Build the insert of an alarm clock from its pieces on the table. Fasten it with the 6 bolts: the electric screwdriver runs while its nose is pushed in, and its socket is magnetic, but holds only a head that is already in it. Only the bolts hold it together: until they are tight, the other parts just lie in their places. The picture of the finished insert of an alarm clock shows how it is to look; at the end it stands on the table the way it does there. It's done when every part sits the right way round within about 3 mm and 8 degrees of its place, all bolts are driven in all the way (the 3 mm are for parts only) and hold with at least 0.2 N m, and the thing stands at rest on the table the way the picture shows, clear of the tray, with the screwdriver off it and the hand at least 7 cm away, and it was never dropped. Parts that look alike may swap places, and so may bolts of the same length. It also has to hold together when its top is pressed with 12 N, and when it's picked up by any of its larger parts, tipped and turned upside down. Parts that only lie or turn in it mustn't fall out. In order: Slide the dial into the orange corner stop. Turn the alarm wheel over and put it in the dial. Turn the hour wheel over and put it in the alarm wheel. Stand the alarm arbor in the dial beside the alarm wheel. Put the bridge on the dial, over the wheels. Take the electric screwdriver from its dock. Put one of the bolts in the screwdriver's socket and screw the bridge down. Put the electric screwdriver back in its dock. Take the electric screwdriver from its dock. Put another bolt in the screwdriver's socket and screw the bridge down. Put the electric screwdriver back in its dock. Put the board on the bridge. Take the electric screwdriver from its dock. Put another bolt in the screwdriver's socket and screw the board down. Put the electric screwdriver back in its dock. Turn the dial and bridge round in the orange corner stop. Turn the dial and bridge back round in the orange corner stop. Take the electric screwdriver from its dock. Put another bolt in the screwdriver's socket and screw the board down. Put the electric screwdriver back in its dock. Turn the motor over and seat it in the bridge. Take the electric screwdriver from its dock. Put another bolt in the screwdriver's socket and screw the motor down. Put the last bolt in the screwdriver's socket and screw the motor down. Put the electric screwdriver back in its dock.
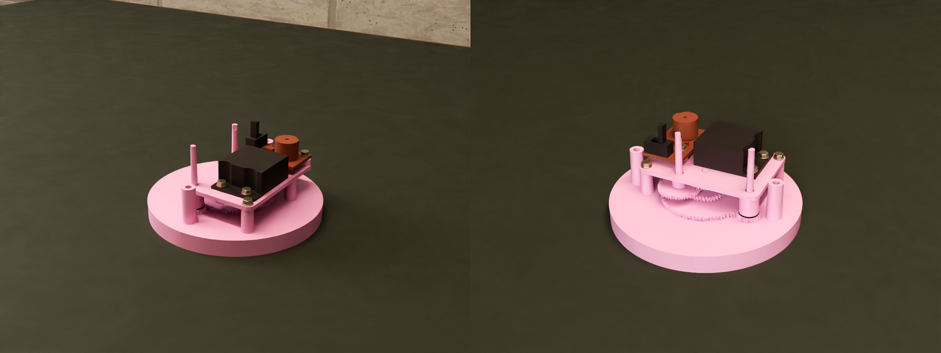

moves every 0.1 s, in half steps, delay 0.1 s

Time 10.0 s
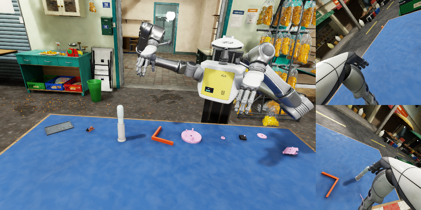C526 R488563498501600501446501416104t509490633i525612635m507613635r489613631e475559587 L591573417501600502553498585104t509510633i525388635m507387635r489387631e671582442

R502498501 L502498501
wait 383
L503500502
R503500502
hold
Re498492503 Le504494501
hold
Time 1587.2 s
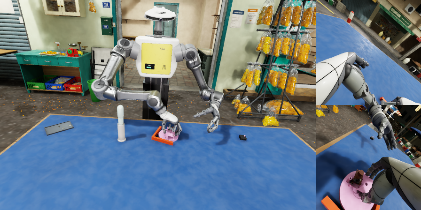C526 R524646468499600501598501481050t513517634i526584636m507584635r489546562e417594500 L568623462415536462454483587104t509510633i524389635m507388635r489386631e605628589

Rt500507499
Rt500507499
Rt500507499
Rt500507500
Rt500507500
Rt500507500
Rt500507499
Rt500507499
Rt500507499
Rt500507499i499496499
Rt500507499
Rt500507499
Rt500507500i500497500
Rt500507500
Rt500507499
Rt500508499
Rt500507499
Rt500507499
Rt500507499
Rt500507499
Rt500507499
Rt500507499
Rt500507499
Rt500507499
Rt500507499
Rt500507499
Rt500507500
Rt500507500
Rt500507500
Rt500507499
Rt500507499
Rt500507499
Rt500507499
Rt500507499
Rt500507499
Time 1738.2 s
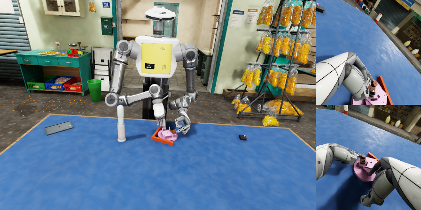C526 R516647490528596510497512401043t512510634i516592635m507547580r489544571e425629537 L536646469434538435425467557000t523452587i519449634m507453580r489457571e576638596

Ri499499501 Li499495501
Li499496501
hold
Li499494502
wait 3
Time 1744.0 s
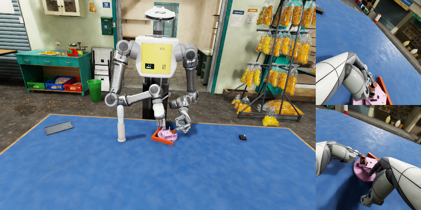C526 R516647490528595510497512401043t512510634i516591635m507547580r489544571e425629537 L537644470433538436426468558000t523452587i522459630m507453580r489457571e578637597

L512506504487516501500
L510508502487516501500i499498501
Ri500500501 L507508505491512499500i499497501
Ri500501501 L502508504
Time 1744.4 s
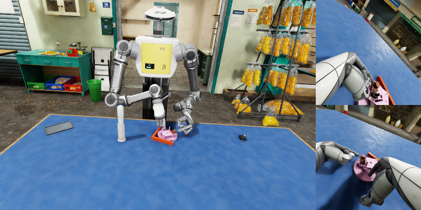C526 R516647490528595510496512401043t512510634i516591635m507547580r489544571e425629537 L539645470426533441433474570000t523452587i519450634m507453580r489457571e586634599

L499506502
L497506500
L496504499
hold
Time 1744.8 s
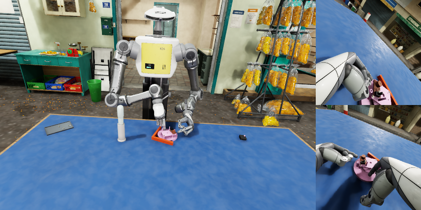C526 R516647490528596510496512401043t512510634i516591636m507547580r489544571e425629537 L539647470425532442434475571000t523452587i519449634m507453580r489457571e587634600

L498498499e508498496
hold
hold
Ri500502500
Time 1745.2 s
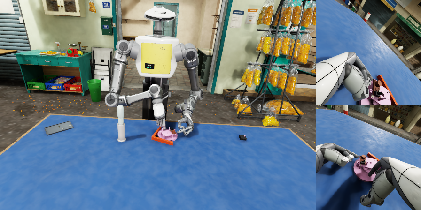C526 R516647490528596510496512401043t512510634i516591636m507547580r489544571e425629537 L538647470425532442434475571000t523452587i519449634m507453580r489457571e588634599

hold
hold
hold
hold
hold
Ri499502500
hold
hold
Ri500503501
hold
hold
hold
hold
hold
hold
hold
hold
hold
hold
hold
hold
Ri499504500
hold
hold
hold
hold
hold
hold
hold
Ri500504500
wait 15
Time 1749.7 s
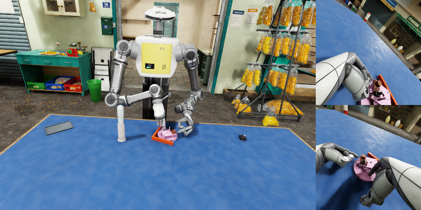C526 R516647490528596510496512401043t512510634i516592635m507547580r489544571e425629537 L539647470425532442434475571000t523452587i519449634m507453580r489457571e588634599

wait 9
Ri500504501
hold
hold
hold
hold
Ri499504500
hold
hold
hold
hold
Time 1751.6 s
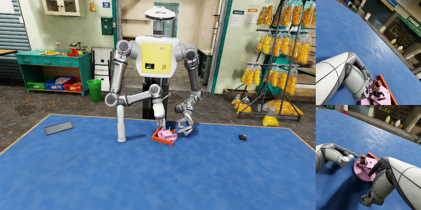C526 R516647490528596510496512401043t512510634i516591636m507547580r489544571e425629537 L539647470425532442434475571000t523452587i519449634m507453580r489457571e588634599

hold
hold
hold
hold
Ri500504499
hold
hold
hold
hold
Ri500504501
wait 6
Ri499504501
hold
hold
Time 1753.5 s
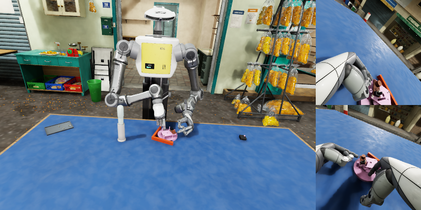C526 R516647490528596510496512401043t512510634i516592636m507547580r489544571e425629537 L539647470425532442434475571000t523452587i519449634m507453580r489457571e588634599

hold
hold
hold
hold
Ri500504500
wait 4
Ri500504500
hold
Ri500504499
hold
hold
hold
Ri499504501
hold
hold
hold
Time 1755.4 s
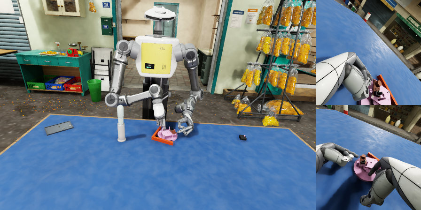C526 R516647490528595510496512401043t512510634i516592635m507547580r489544571e425629537 L539647470425532442434475571000t523452587i519449634m507453580r489457571e588634599

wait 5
L497500500
Ri500504501 L494500498
L494500498
L494498498
L495498497
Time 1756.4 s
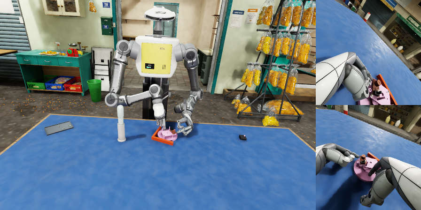C526 R516647490528596510496512401043t512510634i516591636m507547580r489544571e425629537 L538647470425532442434475571000t523452587i519449634m507453580r489457571e587634599

L495500497
hold
L495500497
L493500495
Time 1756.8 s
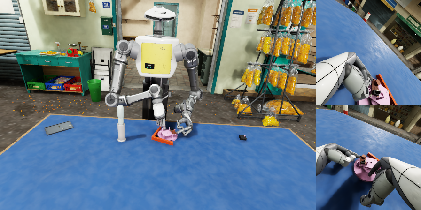C526 R516647491528596510496512401043t512510634i516592636m507547580r489544571e425629537 L537647469425532442434475571000t523452587i519449634m507453580r489457571e586635598

L493500495
L492500494
L490500493
Ri500504500 L487500494
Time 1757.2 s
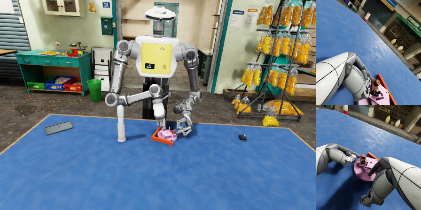C526 R516647491528596510496512401043t512510634i516592636m507547580r489544571e425629537 L537647469425532442434475571000t523452587i519449634m507453580r489457571e586635597

L490502493
Ri500503500 Li500498500
hold
Ri500502500 L496498499
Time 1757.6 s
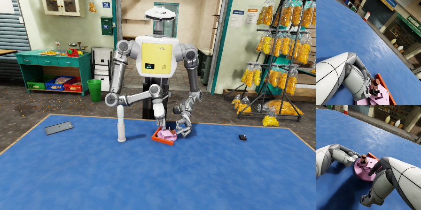C526 R516647490528596510496512401044t512510634i516593636m507547580r489544571e425629537 L535648468425532442434475571000t523452587i519448635m507453580r489457571e585635596

Li499498501
Li500499500r501500500
Li499498501
hold
Ri500501500
L497498500499500502500i499500500
Li500501500
hold
Li500502499
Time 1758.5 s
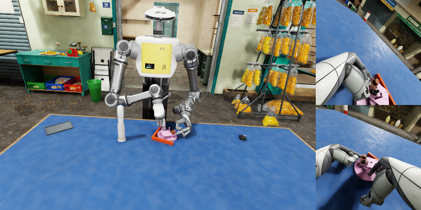C526 R516648490528596510496512401044t512510634i516593635m507547580r489544571e425629537 L535648468425532442434475571000t523452587i518446635m507453580r490457571e584635596

Ri499500501
hold
Li500501500r499500500
Li500500501
Li500501500
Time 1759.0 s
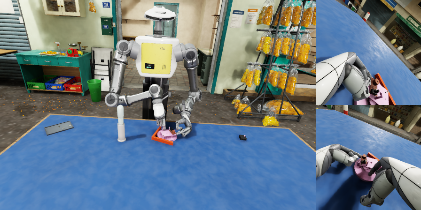C526 R516647490528596510496512401043t512510634i516592635m507547580r489544571e425629537 L535648468425532442434475571000t523452587i518445636m507453580r489457571e584635596

Li501505498
Li501507498
Ri500499501 Li501506498
Li501507498
Ri500499500
Li501507498
Lr501500500
Li501507498
